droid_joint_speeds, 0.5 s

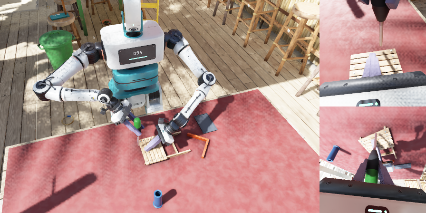R joints 73 57 -82 127 67 -52 18, 450 -83 185, 38 53 -76, -82 58 -1, 35. L joints 58 27 -82 81 97 -44 127, 477 -54 40, 1 -72 -69, -100 0 -1, 0. Torso joints 371. Base. Camera 1231 -249 1186, -66 23 -72, 32 95 1

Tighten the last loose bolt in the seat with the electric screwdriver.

[-0.07, -0.03, -0.01, 0.21, -0.24, -0.08, 0.28, 1.00, 0.00, 0.00, 0.00, 0.00, 0.00, 0.00, 0.00, 1.00, 0.000, 0.000, 0.000, 0.000]
